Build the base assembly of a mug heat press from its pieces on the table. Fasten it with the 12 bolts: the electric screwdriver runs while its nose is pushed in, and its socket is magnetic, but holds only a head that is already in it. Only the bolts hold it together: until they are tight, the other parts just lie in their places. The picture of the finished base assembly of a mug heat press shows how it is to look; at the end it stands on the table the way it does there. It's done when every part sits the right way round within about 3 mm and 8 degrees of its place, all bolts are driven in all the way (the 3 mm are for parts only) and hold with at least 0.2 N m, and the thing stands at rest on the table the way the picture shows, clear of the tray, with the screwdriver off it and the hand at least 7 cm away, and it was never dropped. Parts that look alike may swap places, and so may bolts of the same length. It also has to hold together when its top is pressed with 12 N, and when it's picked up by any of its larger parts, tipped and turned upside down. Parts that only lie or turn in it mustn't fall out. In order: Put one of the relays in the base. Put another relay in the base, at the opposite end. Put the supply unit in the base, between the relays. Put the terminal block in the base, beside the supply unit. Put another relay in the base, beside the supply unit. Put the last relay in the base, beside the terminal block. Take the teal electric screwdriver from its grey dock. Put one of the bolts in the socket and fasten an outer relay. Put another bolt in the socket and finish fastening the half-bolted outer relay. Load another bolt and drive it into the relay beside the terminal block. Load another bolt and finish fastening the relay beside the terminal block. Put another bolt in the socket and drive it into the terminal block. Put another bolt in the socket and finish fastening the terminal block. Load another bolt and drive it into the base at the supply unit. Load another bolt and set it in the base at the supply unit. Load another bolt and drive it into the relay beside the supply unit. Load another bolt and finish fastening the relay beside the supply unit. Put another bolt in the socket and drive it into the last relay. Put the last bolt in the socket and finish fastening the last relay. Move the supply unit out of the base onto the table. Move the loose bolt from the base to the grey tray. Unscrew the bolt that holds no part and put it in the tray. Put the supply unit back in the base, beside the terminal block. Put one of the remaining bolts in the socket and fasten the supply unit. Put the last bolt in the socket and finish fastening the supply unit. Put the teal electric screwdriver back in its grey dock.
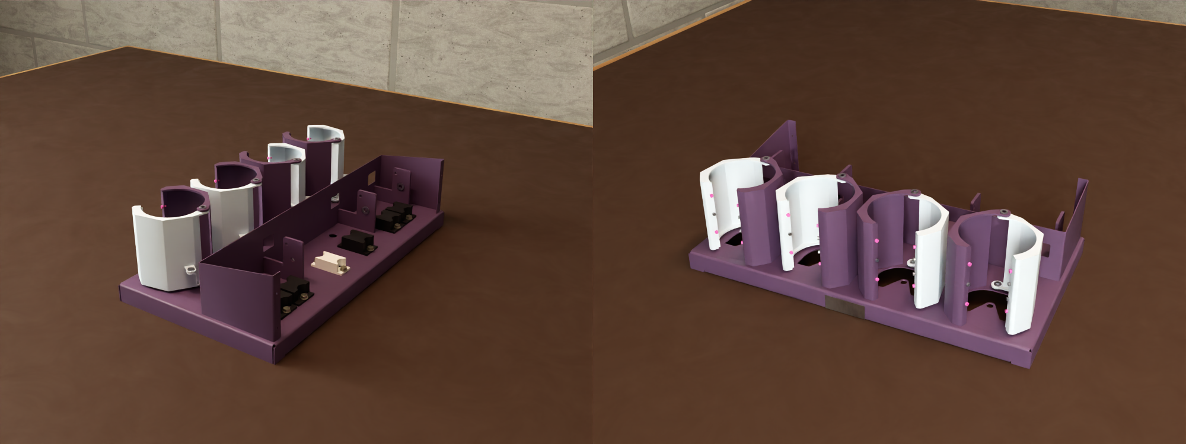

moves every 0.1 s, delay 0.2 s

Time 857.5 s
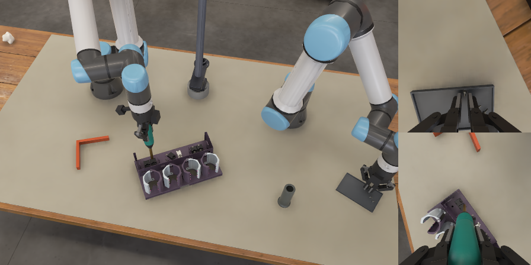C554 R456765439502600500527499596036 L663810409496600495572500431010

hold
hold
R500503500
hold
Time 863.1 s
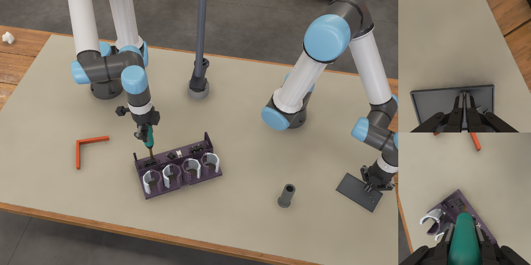C554 R455766439503600500527499596036 L662810409496600495572499431002

hold
hold
hold
hold
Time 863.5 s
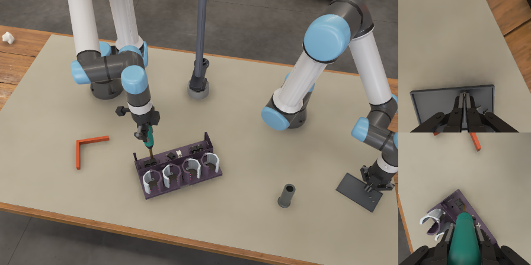C554 R455766439503600500527499596036 L662810409496600495572499431002

hold
hold
hold
hold
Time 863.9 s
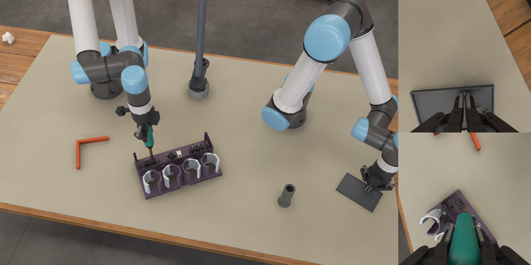C554 R455766439503600500527499596036 L662810409496600495572499431002

hold
hold
hold
hold
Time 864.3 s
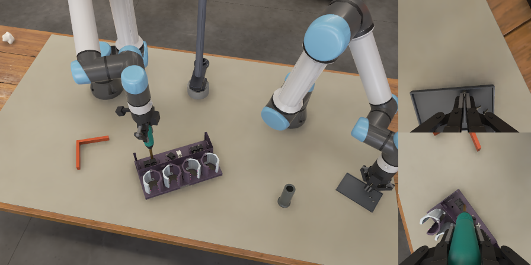C554 R455766439503600500527499596036 L662810409496600495572499431002

hold
R500501501 L500499500500500500490
R500496501 L500489500
R500489501 L497478501500498501500
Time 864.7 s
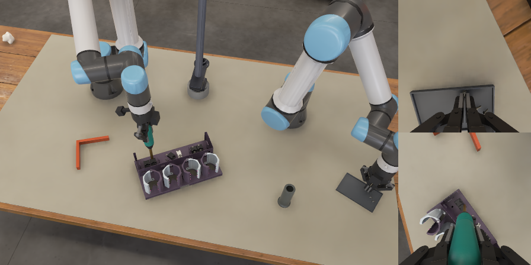C554 R455766439503600500527499596036 L662810409496600495572499431002

R500477500 L488473502502493505500
R501462499 L476475504504487510500
R504452499 L462482508506480516500
R511450499 L452488511509475520500
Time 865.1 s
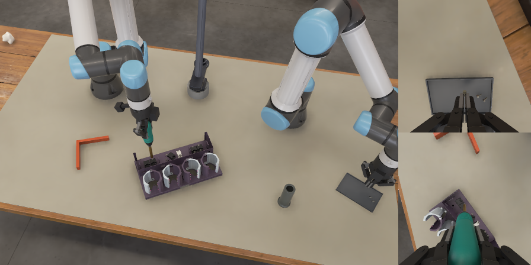C554 R455759439503600500527499596036 L659801410492600496577503437002

R528460499 L448491511512474521500
R543473498 L447492511514474522500
R552482498 L447492511516474522500
R554486498 L447491511518475521500
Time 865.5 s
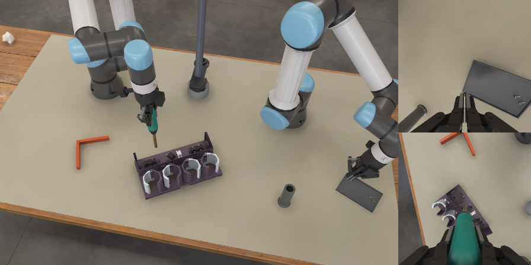C554 R464741439502600500527499596036 L638796414466594501590533470002

R554487498 L447491511520476520500
R553486497 L448491512522478520500
R554486497 L447491512524479520500
R554487498 L447491511525480519500
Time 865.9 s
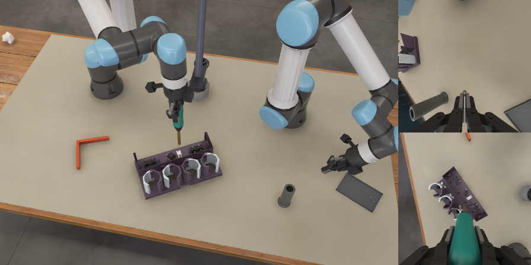C554 R487735438502600500527499596036 L616792419440579507579559515002

R554488498 L448491511526482518500
R554487498 L448490511528484518500
R553487498 L449490512529486518500
R553487498 L448491512530488518500
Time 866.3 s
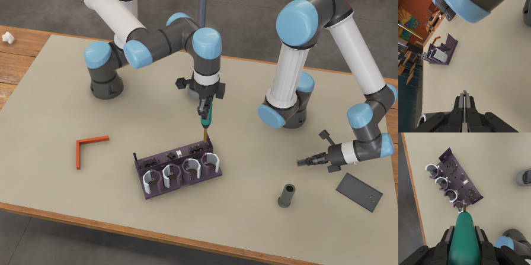C554 R510730436502600500527499596036 L593788424419557513553562558002

R552488498 L449491511531490517500
R549491498 L450490511531492516500
R540500499 L452491511530494515500
R528510499 L457492510528496514500
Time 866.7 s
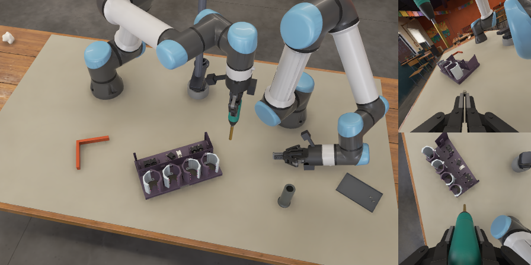C554 R533724436502600500527500596036 L570784429406528518528537588002

R514514499 L466494508523497511500
R503511499 L476496506516498507500
R499505500 L483498504509499505500
L487499502504500503500
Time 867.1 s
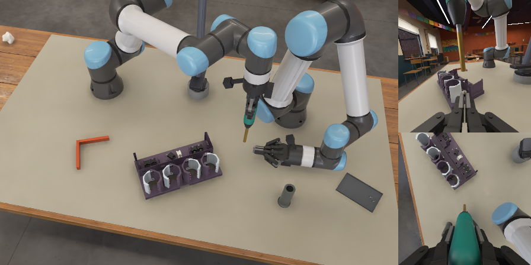C554 R543729435502600500527499596036 L553781434402505519520506598002

R500499500 L489499502502500501500
L491499502
L492500501
L493500501
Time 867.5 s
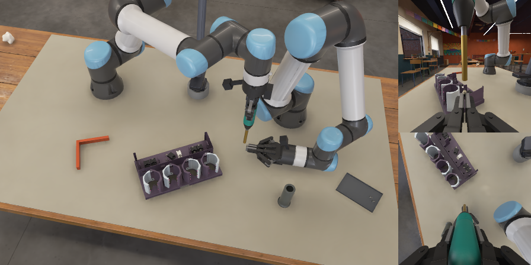C554 R543729435502600500527499596036 L548780435402500519519501598002

L496500501
hold
hold
hold
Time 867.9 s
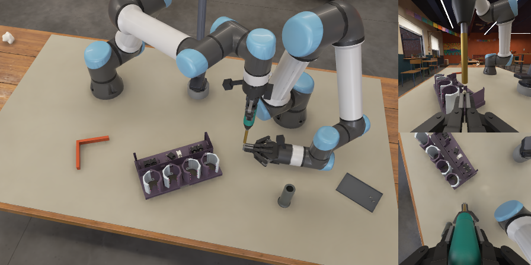C554 R543730435502600500527499596036 L545780435402500519519501598002

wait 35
R500502500500500501500
R501506499
R501507499500500501500
R500504500
R500502500
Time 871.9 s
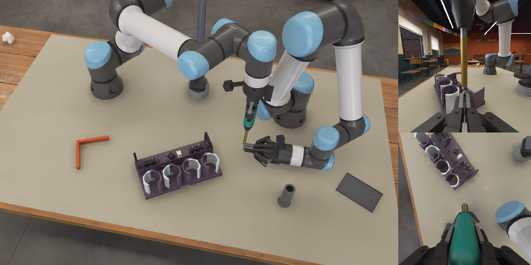C554 R543732435501600500527499596036 L545781435402500519519501598002

R500501500
R501501500
hold
R501500500
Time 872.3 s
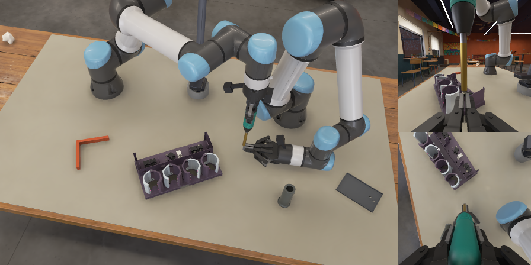C554 R543733435501600500527500596036 L545781435402500519519501598002

R501500500
R502500500
L500499500
R501499499
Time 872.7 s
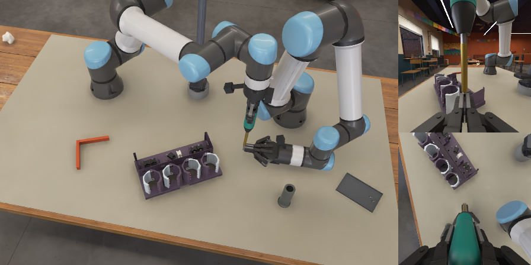C554 R544733435501600500527500596036 L545781435402500519519501598002

R500499500
hold
hold
hold
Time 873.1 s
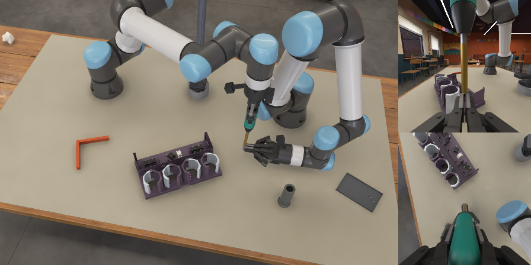C554 R544733435501600500527500596036 L545780435402500519519501598002

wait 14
L500500500500500500508
R499498500 L499500500500500501500
R499497500
R500496499
R502497499
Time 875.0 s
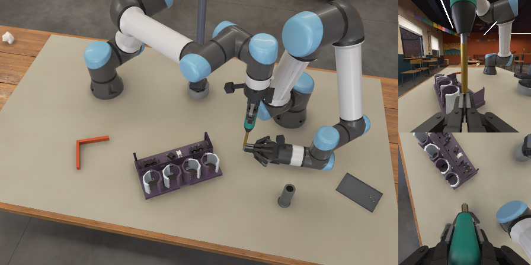C554 R544733435501600500527500596036 L545780435402500519519501598003

hold
R502500500
R501501500
R500502500
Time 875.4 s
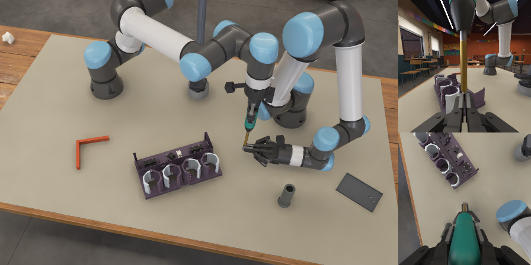C554 R545732435501600500527500596036 L545780435402499519519501598003

R500502500
hold
R499499500 L500500500
R498499500500502500500
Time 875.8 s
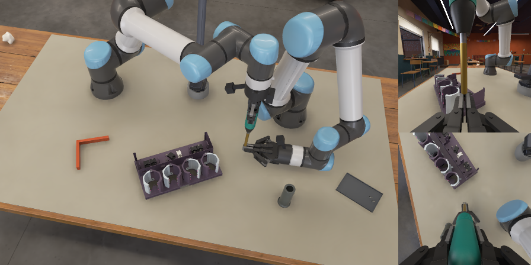C554 R545733435501600500527500596036 L545780435402500519519501598003

R497500500500510500500
R497501500500520500500
R498501499500531500500
R499501499501539500500
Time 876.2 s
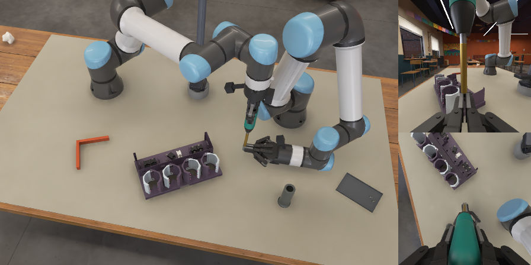C554 R544733435501600500533500594036 L545781435402500519519501598003

R500501499501543500500
R500501500500544500500 L500499500501500501500
R500501501500544500500
R500501501500542500500
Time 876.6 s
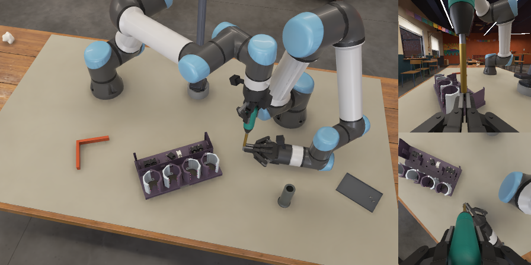C554 R544734434501600500578500563036 L545781435402500519519501598003

R499501501501530500500
R499500500
R499499500500486500500
R501499500500464500500
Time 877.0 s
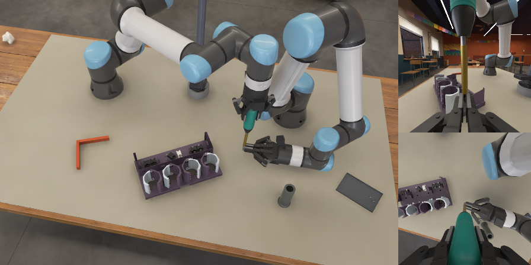C554 R543734434499600499600501510036 L545781435402499519519500598004

R502499500500454500500
R502499500500453500500
R502499501500453500500
R501499501500455499500
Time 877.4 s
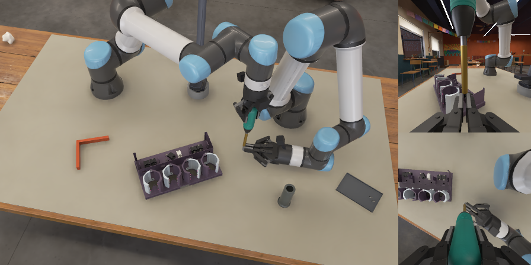C554 R544734434500600499587500549036 L545781435402499519519500598004

R500499501500462499500
R500497500500473500500
R500494500500486500500
R500491500
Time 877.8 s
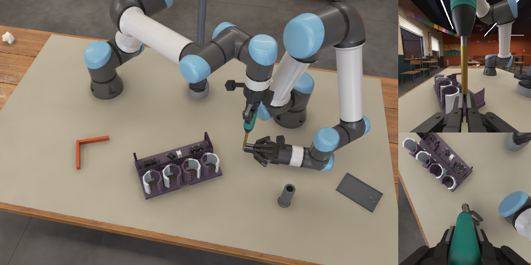C554 R544734435501600500538499592036 L545781435402499519519500598004

R500489500
R500490500
R500494500
R500497500
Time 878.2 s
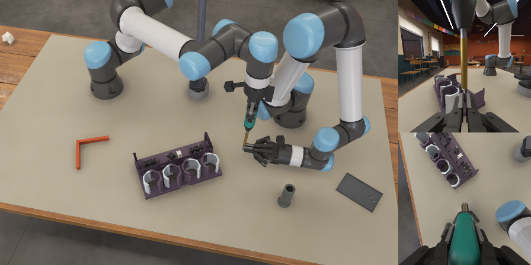C554 R544731435501600500527499596036 L545780435402499519519500598004

hold
hold
hold
hold
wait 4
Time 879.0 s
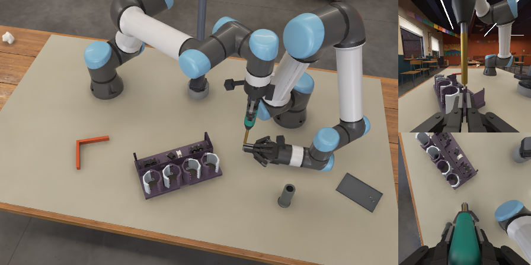C554 R544730435501600500527499596036 L545780435402499519519500598004

hold
hold
hold
hold
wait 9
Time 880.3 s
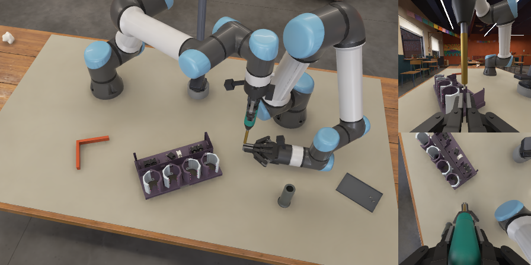C554 R544730435501600500527499596036 L545780435402499519519500598004

hold
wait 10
R497498500 L504500499500500500506
R489495500 L515501497
R478494499 L526501495499500497500
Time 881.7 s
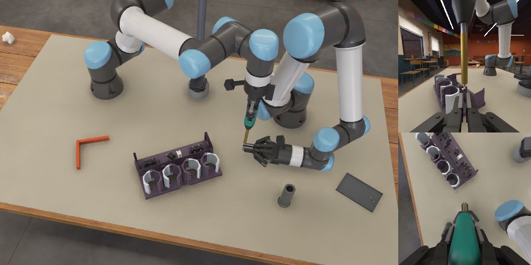C554 R544730435501600500527499596036 L545780435402499519519500598005

R463499499 L535503491498500492500
R452506499 L542505488497500486500
R448508499 L547507486497501481500
R448507499 L549509484496501478500
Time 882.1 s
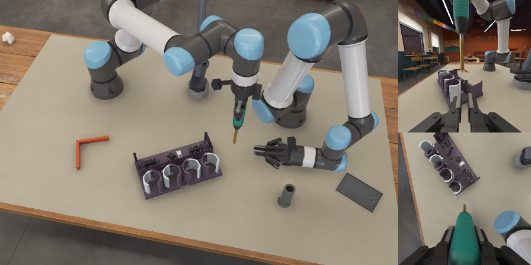C554 R532730435501600500527499596036 L558782432402507518518501598010

R448507499 L550509483496501476500
R448507499 L550509484496500475500
R447507499 L551509483495500475500
R447507499 L552510483495501476500
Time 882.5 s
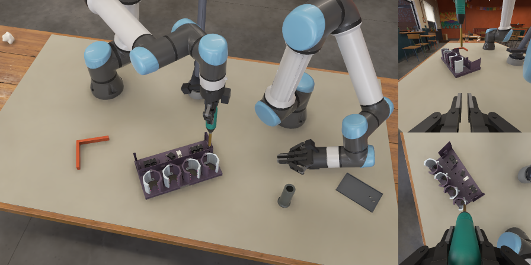C554 R509734434502600500527499596036 L580785425410539517519500598010

R447507499 L553510482495501475500
R448507499 L553510482495500475500
R449507499 L553508483495500475500
R450508498 L553508483496500475500
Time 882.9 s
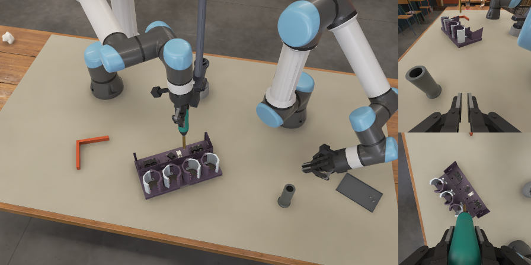C554 R486737434502600500527499596036 L602789418429569514519500598010

R451510498500500500500 L553508482496500475500
R458515499 L552509482495500475500
R471523499 L553508482495500474500
R484529500 L553507483495500475500
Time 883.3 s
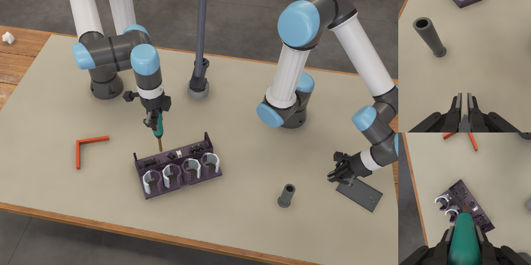C554 R464742433503600500527499596036 L625793410457590509519500598010

R494532500 L553507483495500475500
R499530499 L553507483495500475500
R500522500 L551506483495500475500
R500512500 L544509485495500478500
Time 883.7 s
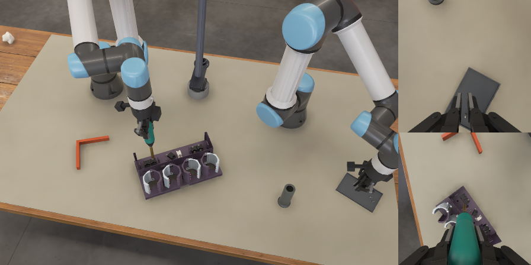C554 R458755433502600501527499596036 L649796403490600502519500598010

L532516489496500483500
L520521493498500489500
L508518496499500494500
L502513499
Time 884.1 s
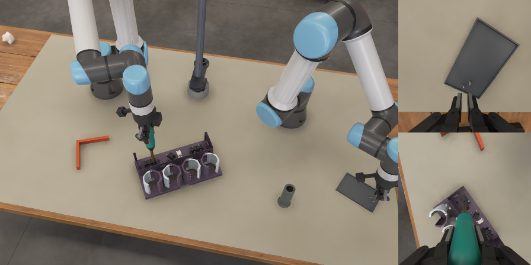C554 R458760433502600500527499596036 L665802397517598497519500598010

L500506500
hold
hold
hold
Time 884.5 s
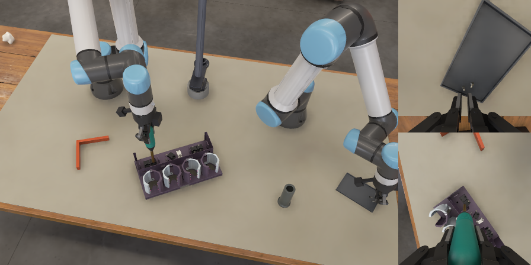C554 R458760433502600500527499596036 L667806397520598496519500598010

hold
hold
hold
hold
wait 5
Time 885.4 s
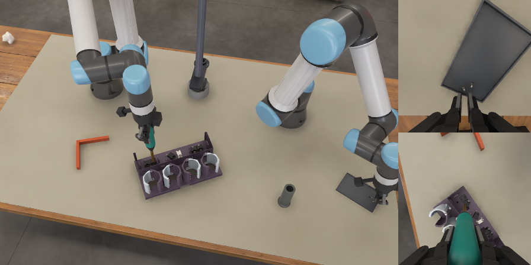C554 R458760433502600500527499596036 L667806397521598496519500598010

hold
hold
hold
hold
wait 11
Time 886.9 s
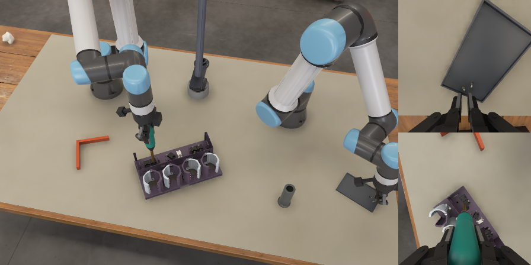C554 R458760433502600500527499596036 L667806397521598496519500598010

hold
hold
hold
hold
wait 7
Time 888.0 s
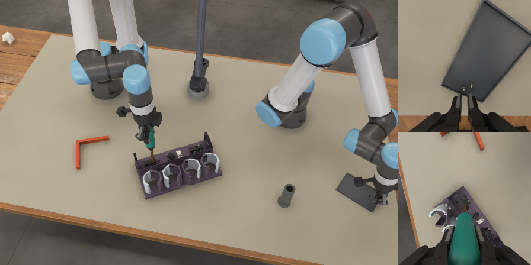C554 R458760433502600500527499596036 L667806397521598496519500598010

hold
hold
hold
hold
hold
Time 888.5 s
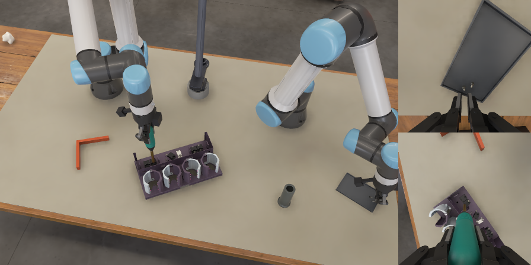C554 R458760433502600500527499596036 L667806397521598496519500598010

hold
R500500500 L500500500499500498500
R500503500 L500500499498500493500
R500505499 L499500499498500487500
R500505499 L498501500498500484500
R500503499 L498502501497500483500
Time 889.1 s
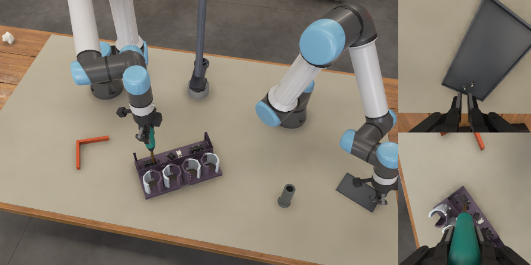C554 R458761433502600500527499596036 L667806396527596494519501598010

R499501500 L499504502497500484500
L500504502498500487500
R500499501 L500505502499500493500
R501499501 L500505501
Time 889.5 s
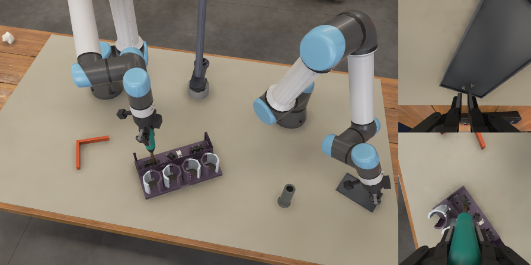C554 R458763433502600500527499596036 L666807397549587491519500598010

R502499500
R501499499 L500502500500500500503
R499500498 L500501500500500500503
L499501500500500500494
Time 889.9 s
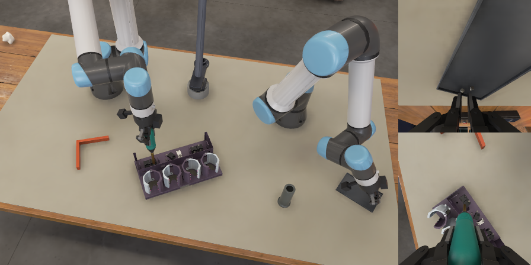C554 R458763433502600500527499596036 L666808397552585490519500598010

R499499501 L498500499
R499499502 L496500499
R501499502 L495500499
L495500499
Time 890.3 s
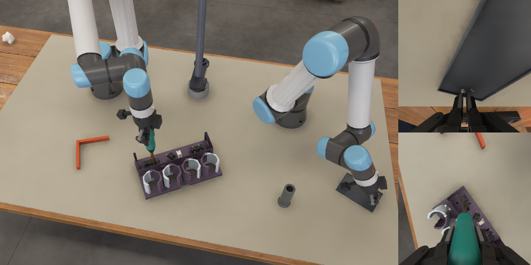C554 R458763433502600500527499596036 L665808397552585490519500598005

R501499499 L496500499
R500500498 L496500499
R499500498 L495501499
R498499500 L496500499
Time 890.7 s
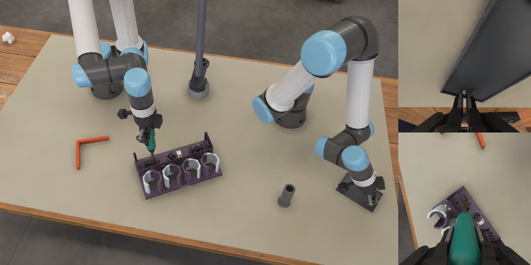C554 R458764433502600500527499596036 L663808397552585490519500598005

R499499501 L496500500
R500499502 L496500500
R501500501500500501500 L495500499
L496500499
